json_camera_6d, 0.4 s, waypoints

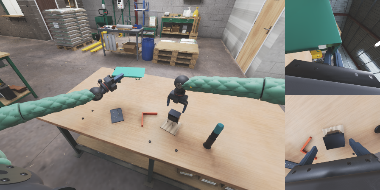R 233 89 831, 0 78 63, 81 37 -45, 104. L -139 -132 806, 73 -60 33, -3 -51 -86, 9. Base. Camera 759, 0 -78 -63
{"right": {"position": [0.233, 0.089, 0.831], "rotation": [0.584, -0.511, 0.630, 0.811, 0.368, -0.454], "gripper": 0.104}, "left": {"position": [-0.139, -0.132, 0.806], "rotation": [-0.688, -0.616, 0.384, -0.026, -0.507, -0.862], "gripper": 0.009}, "base": [0.000, 0.000, 0.000]}

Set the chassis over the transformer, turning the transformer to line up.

{"right": {"position": [0.234, 0.141, 0.859], "rotation": [0.592, -0.507, 0.627, 0.806, 0.371, -0.460], "gripper": 0.104}, "left": {"position": [-0.139, -0.133, 0.805], "rotation": [-0.689, -0.619, 0.377, -0.030, -0.495, -0.869], "gripper": 0.000}, "base": [0.000, 0.000, 0.000]}
